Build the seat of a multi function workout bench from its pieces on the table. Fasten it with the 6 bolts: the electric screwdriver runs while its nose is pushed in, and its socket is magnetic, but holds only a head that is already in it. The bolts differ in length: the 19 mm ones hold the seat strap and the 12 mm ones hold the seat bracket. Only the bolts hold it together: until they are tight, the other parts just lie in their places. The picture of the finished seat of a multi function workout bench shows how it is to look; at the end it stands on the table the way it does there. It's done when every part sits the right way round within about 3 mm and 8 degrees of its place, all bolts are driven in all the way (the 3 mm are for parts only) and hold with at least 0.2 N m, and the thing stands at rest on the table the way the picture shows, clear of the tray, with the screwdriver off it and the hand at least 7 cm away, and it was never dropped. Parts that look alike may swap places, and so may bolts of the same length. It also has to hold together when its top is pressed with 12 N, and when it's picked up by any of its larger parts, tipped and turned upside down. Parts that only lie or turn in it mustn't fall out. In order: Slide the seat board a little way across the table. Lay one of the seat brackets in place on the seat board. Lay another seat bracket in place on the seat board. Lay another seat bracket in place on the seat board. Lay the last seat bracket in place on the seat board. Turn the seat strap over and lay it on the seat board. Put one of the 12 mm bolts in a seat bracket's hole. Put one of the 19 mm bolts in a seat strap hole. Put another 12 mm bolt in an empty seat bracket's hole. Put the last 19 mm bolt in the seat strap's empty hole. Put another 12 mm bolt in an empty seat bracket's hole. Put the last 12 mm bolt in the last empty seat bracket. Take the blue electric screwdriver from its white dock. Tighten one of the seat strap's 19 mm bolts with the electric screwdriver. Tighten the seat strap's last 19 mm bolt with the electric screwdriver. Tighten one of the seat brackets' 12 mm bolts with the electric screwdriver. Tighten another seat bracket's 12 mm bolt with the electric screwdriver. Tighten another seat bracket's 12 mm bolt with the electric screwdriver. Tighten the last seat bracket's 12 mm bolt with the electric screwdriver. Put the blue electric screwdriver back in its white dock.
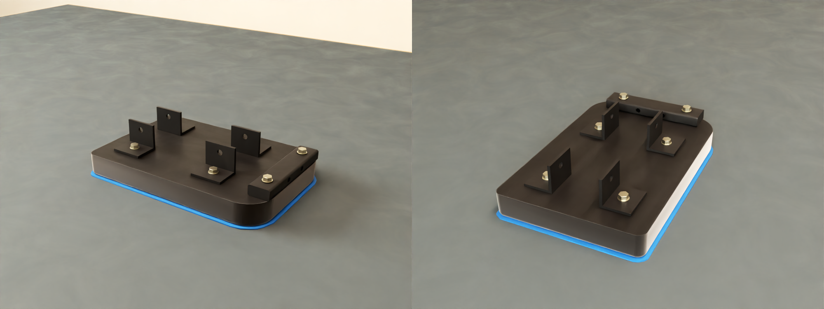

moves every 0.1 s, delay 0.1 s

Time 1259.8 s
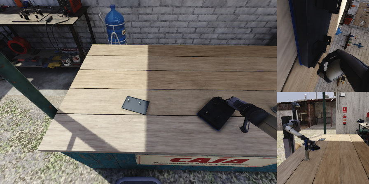C550 R635642343561562550437500578000t515534590i516545591m506537554r491536548e610577240 E500550

Ri500496498
hold
hold
hold
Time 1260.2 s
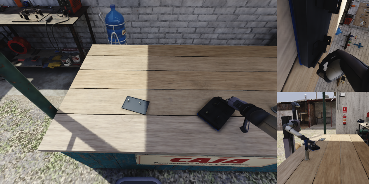C550 R635642343561562550437500578000t515534590i516545591m506537553r491536548e610577240 E500550

hold
Ri501497498
hold
R499500500
R499501500
R499502499i500496498
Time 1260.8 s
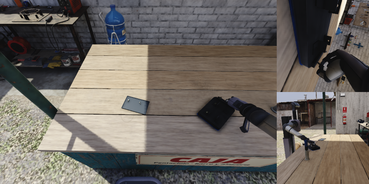C550 R635642343561562550437500578000t516534590i516545591m506537553r491536548e610578240 E500550

R499502500
Rt500504498
R498501501
R496501501502499499500e499492507
